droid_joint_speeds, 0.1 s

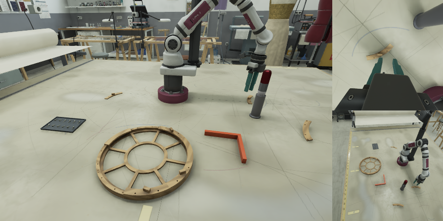R joints -93 38 102 -15 50 39, -20 396 70, 2 -6 -100, 67 -74 5, 30. Camera 882 136 418, -85 -17 -49, -19 98 -1

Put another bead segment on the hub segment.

[-0.03, 0.15, -0.18, 0.07, 0.01, -0.13, 0.63]
